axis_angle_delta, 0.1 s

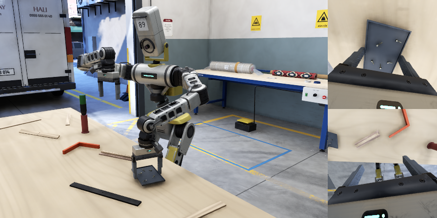R 405 -12 1043, 1 0 -100, 0 -100 0, 110. L 534 344 781, 0 0 -100, 87 -50 0, 96. Base. Camera 1305 1023 1306, -77 -59 -24, -61 79 -1

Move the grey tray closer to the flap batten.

right position: -0.1 0.0 0.0
left position: 0.0 0.0 -0.1; rotation: 0.72 -0.68 0.11 0.1; gripper: 8.6
